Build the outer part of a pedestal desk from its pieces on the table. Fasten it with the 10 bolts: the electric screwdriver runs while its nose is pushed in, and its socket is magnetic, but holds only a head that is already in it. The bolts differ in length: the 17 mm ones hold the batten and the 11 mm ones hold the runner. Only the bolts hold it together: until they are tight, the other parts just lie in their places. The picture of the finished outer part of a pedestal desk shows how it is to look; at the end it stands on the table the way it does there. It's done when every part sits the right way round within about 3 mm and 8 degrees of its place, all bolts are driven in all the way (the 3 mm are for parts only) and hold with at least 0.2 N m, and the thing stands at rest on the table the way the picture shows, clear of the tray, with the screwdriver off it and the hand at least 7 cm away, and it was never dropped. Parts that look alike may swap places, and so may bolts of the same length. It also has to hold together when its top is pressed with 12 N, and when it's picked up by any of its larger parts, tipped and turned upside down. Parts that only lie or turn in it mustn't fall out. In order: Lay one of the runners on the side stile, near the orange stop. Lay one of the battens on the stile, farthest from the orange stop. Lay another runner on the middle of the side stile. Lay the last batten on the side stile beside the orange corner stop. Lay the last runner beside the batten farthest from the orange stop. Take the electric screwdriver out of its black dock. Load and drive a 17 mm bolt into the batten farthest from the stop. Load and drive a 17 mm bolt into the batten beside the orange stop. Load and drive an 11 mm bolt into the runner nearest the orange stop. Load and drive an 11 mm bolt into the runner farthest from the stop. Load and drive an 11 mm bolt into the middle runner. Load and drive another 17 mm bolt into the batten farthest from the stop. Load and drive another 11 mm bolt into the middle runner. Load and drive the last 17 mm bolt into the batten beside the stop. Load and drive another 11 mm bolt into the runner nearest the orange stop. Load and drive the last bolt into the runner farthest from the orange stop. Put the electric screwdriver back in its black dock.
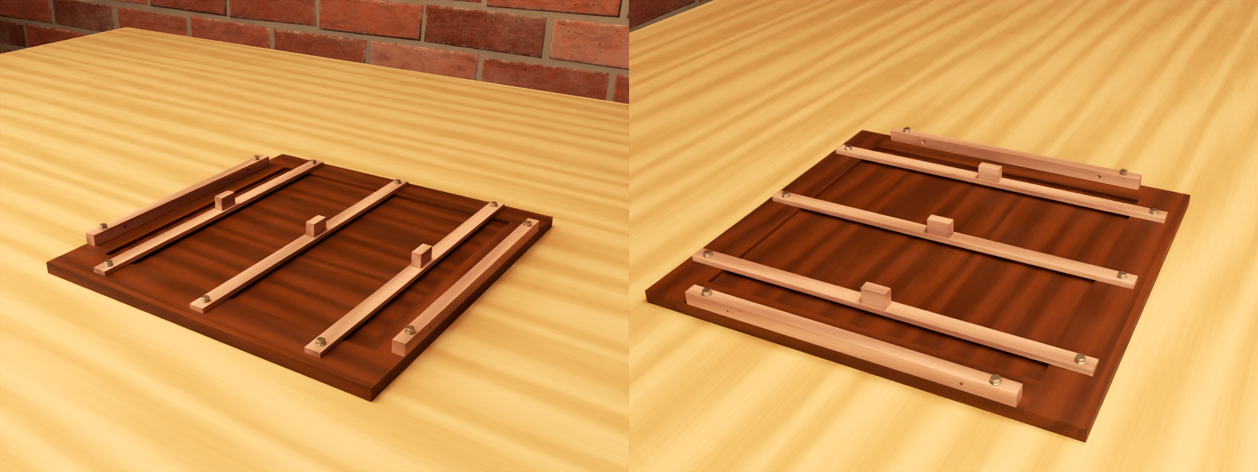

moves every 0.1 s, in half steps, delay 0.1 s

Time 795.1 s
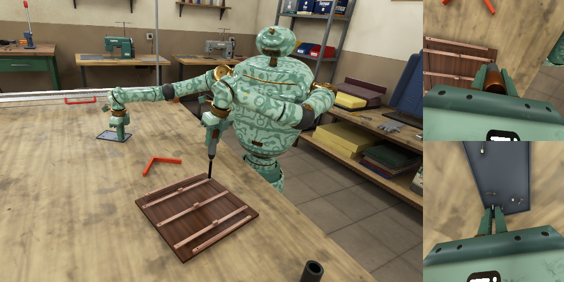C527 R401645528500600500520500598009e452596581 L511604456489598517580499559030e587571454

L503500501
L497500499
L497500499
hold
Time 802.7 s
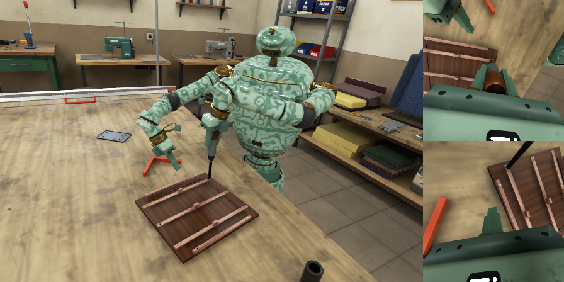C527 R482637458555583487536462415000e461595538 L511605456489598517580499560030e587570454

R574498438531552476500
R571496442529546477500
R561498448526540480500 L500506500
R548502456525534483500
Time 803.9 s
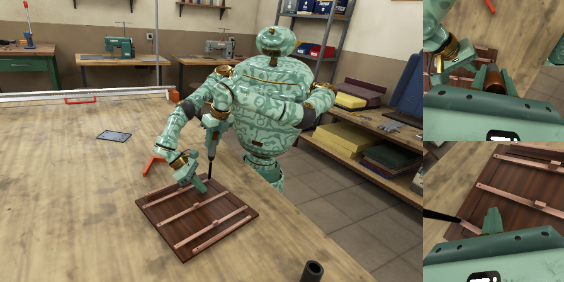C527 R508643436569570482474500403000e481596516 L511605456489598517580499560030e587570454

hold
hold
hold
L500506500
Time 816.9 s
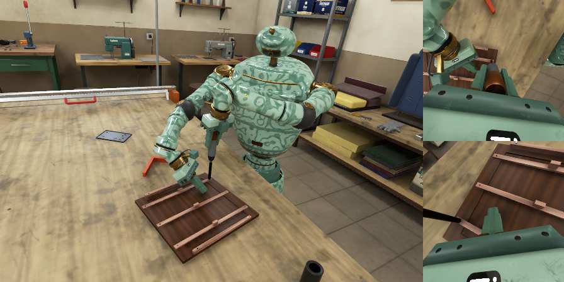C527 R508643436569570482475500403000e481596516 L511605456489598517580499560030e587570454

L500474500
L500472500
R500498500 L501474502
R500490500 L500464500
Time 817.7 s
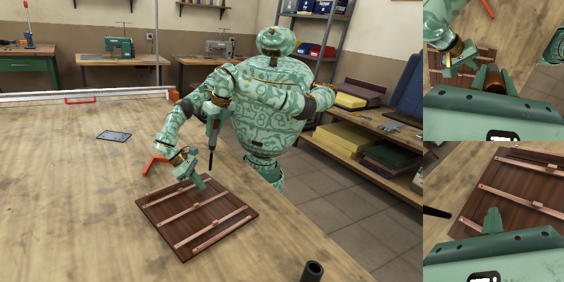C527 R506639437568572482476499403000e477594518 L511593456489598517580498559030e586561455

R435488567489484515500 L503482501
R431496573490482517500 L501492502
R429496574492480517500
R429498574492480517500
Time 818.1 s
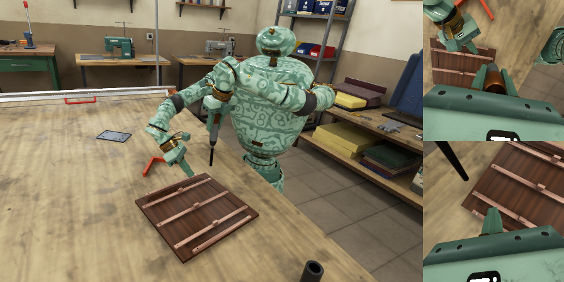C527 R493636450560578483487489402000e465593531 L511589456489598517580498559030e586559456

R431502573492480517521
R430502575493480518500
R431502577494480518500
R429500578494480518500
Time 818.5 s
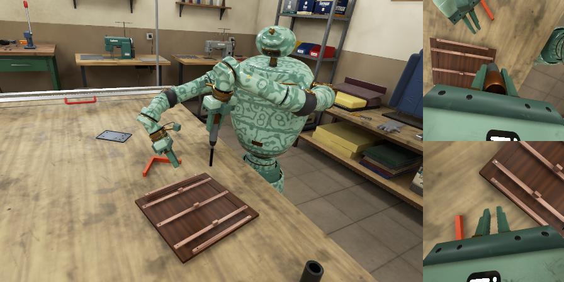C527 R477636466551585486503482402021e456592545 L511589456489598517580498559030e586559456

R427500574494478518500
R428500570494478518500
R429500569496478517500
R429500569496478517500
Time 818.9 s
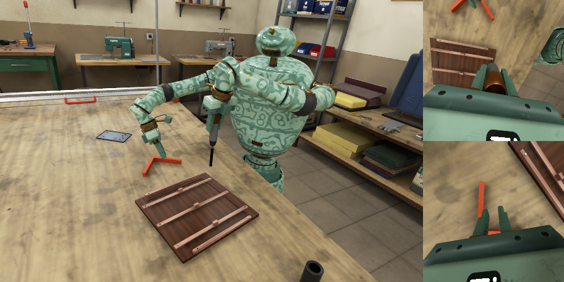C527 R461636482541590488520478405021e451589559 L511589456489598517580498559030e586559456

R428498570496480517500
R428496572496480517500
R431496573498478516500
R429498574498478516500
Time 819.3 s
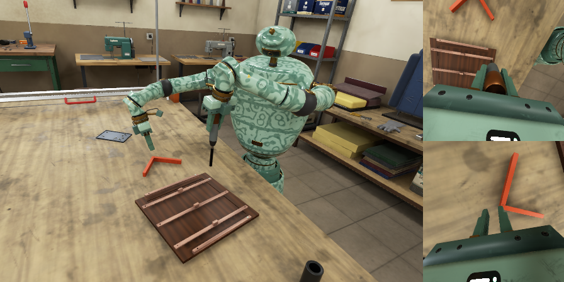C527 R445636497531595491538479410021e449586571 L511589456489598517580498559030e586559456

R429502574498478516500
R429504574501478517500
R428504572501478517500
R429500569500478515500
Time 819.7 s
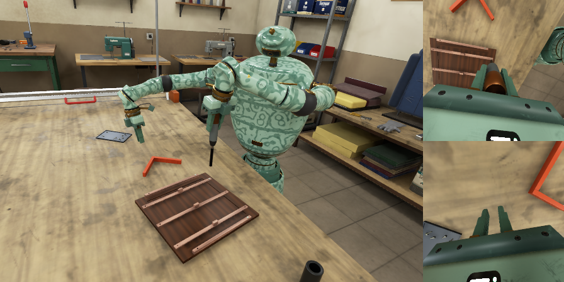C527 R429637513521598494555483418021e448583581 L511589456489598517580498559030e586559456

R429500569502478514500
R429498569503478516500
R432500570503480516500
R438504563502482514500
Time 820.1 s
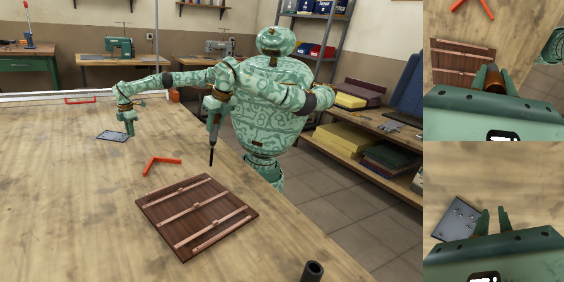C527 R413637528510599497570491429021e449580588 L511589456489598517580498559030e586559456

R447510553501482513500
R456516540502486510500
R469520529502492506500
R483518516502496504500
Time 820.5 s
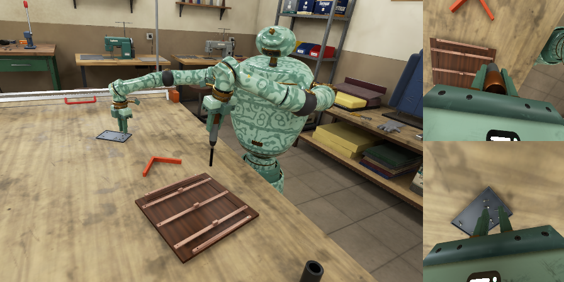C527 R400639539502600499579498438021e449579592 L511589456489598517580498559030e586559456

R496514506
R501508502
hold
hold
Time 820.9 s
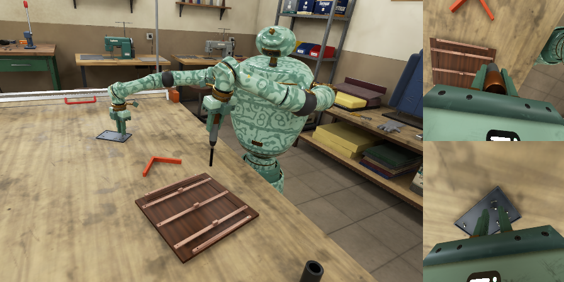C527 R398643542500600500580500440021e449580592 L511589456489598517580498559030e586559456

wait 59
R503500501500502500500
R503502501500506500500
R503504503500506500500
R503506503500506500500
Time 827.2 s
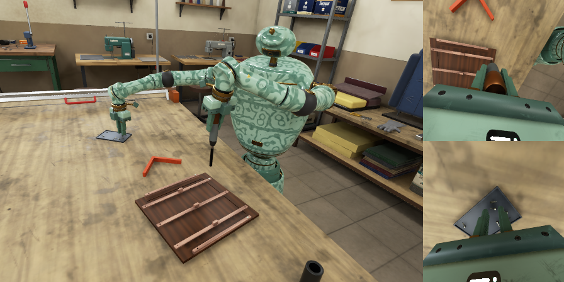C527 R398643541500600500578500438021e449580592 L511589456489598517580498559030e586559456

R503506503500506500500
R502506504
R501506502
R503504501
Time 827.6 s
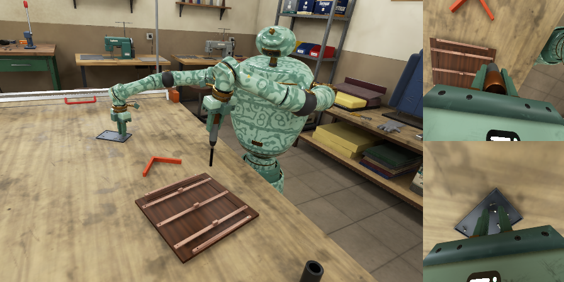C527 R399645542500600500576500435021e450580592 L511589456489598517580498559030e586559456

hold
hold
hold
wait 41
R500494500
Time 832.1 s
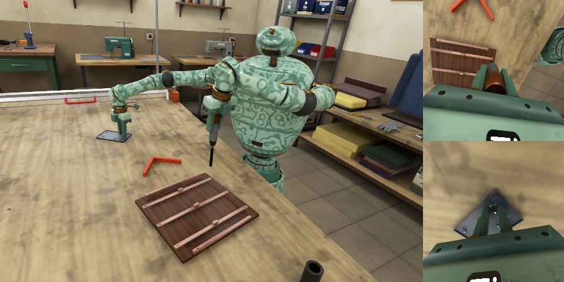C527 R399645542500600500576500435021e450580592 L511589456489598517580498559030e586559456

R502484499
R502476499
R501474502
R499484503
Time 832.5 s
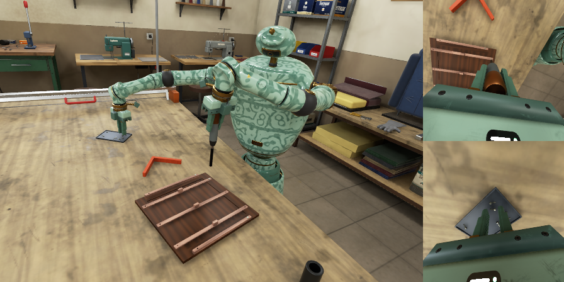C527 R399642542500600500576500435021e450579593 L511589456489598517580498559030e586559456

R498500501
R497506499
R500504500
hold
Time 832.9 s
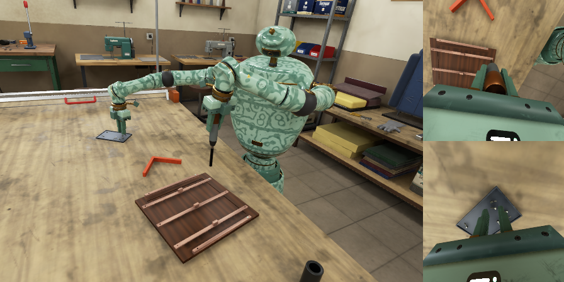C527 R398642542500600500576500435021e450579592 L511589456489598517580498559030e586559456

R501498502
hold
hold
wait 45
R501498502498500501497
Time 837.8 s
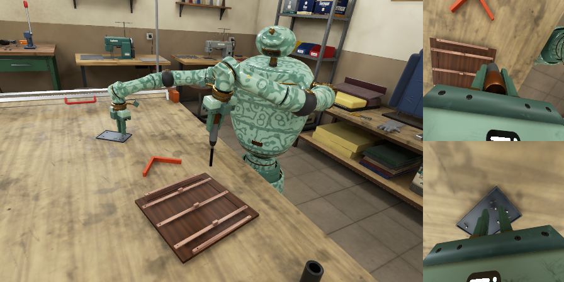C527 R398642542500600500576500435021e450579592 L511589456489598517580498559030e586559456

R503500501498502501507
R502504499500504500500
R500506500500506500500
R501508502500508500500
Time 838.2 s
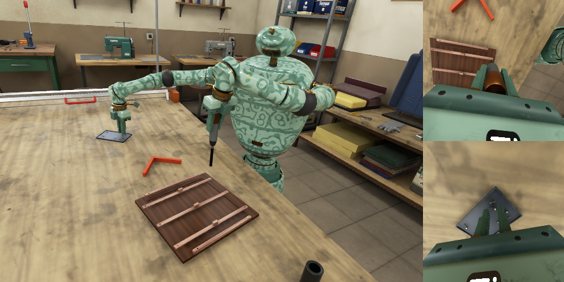C527 R399643542500600499575499434018e450579593 L511589456489598517580498559030e586559456

R501508502501506502500
R502508499
R503508501500502500500
R501506502
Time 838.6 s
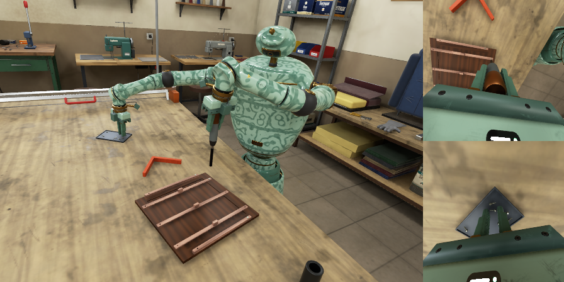C527 R399645542500600500572500431018e450580592 L511589456489598517580498559030e586559456

R501504502
hold
hold
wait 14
R502498499500500500494
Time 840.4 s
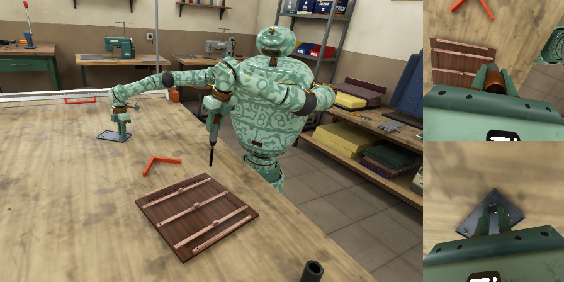C527 R399646542500600500572500431018e450580592 L511589456489598517580498559030e586559456

hold
hold
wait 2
R496498502
R491496499
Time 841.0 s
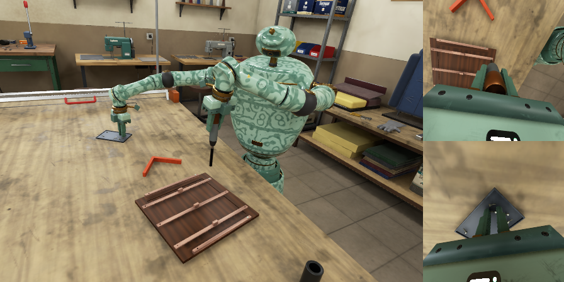C527 R399646542500600500572500431014e450581592 L511589456489598517580498559030e586559456

R489496500
R488498503
hold
R498500501
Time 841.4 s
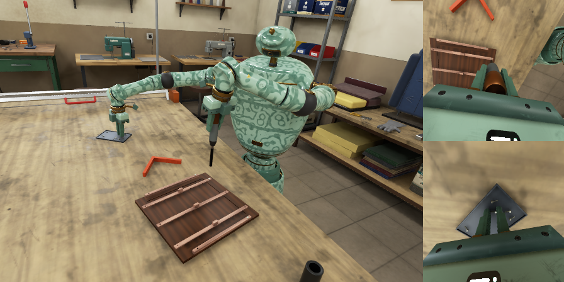C527 R396645542500600500572500431014e449581590 L511589456489598517580498559030e586559456

hold
hold
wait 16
R500498500500500500504
hold
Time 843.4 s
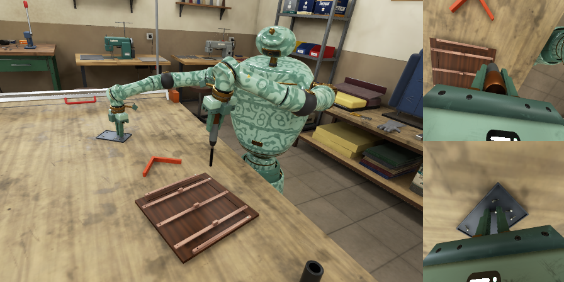C527 R396646542500600500572500431014e449582590 L511589456489598517580498559030e586559456

hold
R503498501
R501494502
R500486504
R500482504500510500500
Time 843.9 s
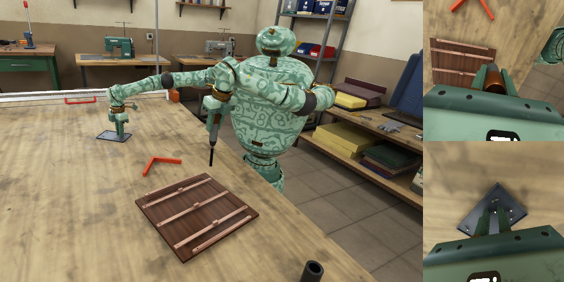C527 R396645542500600500572500431018e449582590 L511589456489598517580498559030e586559456

R501486502500536500500
R501492502500558500500
R501494502500566500500
R502494504500568500500
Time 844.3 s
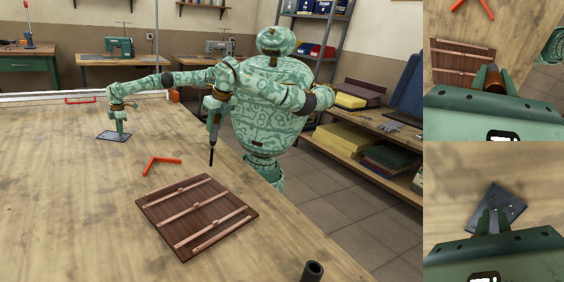C527 R396643542500600500553500415018e449581590 L511589456489598517580498559030e586559456

R500494504500568500500
R499494503500568500500
R498494501500570500500
R498494501500568500500
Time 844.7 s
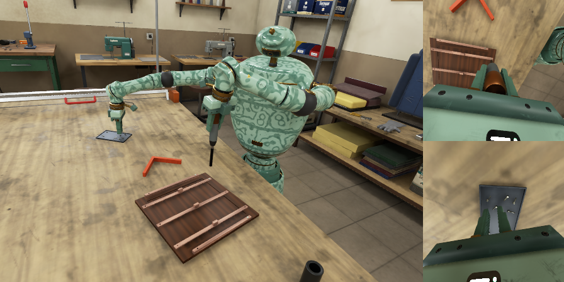C527 R396642543500600500504500400018e449580591 L511589456489598517580498559030e586559456

R499494503500568500500
R502494504501568502500
R502496504501568502500
R501496502498566501492
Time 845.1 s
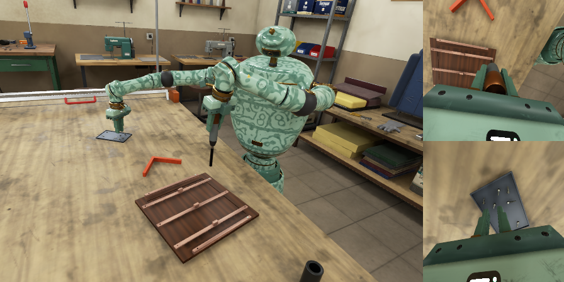C527 R396641543500600501453500412018e449579591 L511589456489598517580498559030e586559456

R499498503498558501500
R499500503500546500500
R499502503500526500500
R499502503500510500500
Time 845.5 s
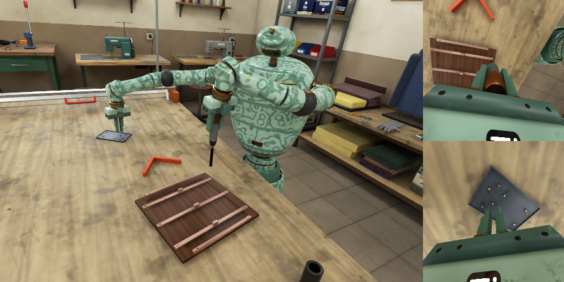C527 R396641543500600500420500440010e449579591 L511589456489598517580498559030e586559456

R500502504
hold
R501498502500500500500
hold
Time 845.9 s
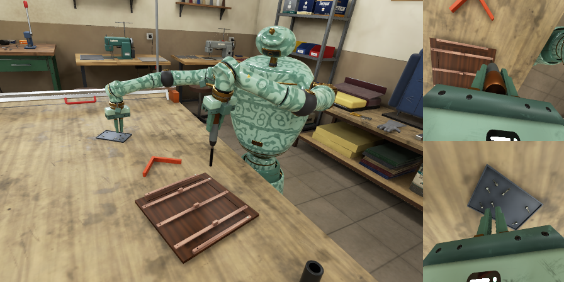C527 R396641543500600500417500444010e449579591 L511589456489598517580498559030e586559456

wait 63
R502500499500498500500
R502504499500496500500
R501506502500496500500
R501508502500494500500
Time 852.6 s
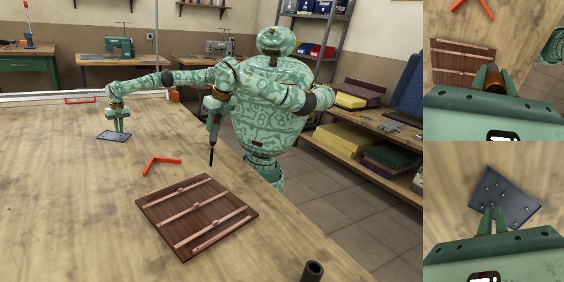C527 R396642543500600500418500442010e449579591 L511589456489598517580498559030e586559456

R501508502498494501500
R500508500498494501500
R500506500500496500500
R503506501
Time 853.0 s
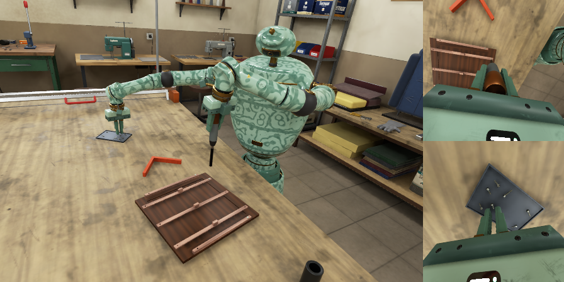C527 R396644543500600500421500439010e449580591 L511589456489598517580498559030e586559456

R501506502
R501506502
R501504502
hold
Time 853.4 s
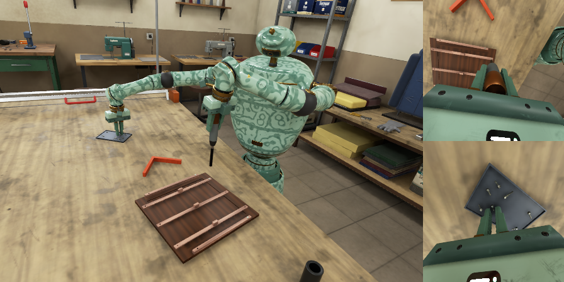C527 R396646543500600500421500439010e449581590 L511589456489598517580498559030e586559456

hold
hold
hold
R500498500
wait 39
R501498502500500500490 L499496503501496502500
L493494503502490504500
